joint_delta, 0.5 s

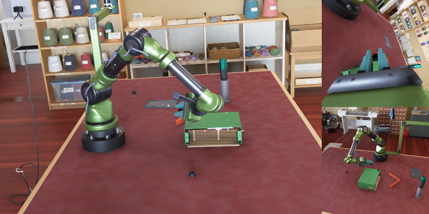R joints 38 45 16 93 -25 130 -82, 305 -39 133, -53 76 -38, 16 53 83, 20. Camera 380 -1506 680, -9 94 -34, 99 7 -8

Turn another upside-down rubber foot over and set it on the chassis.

R494519401523583565686480
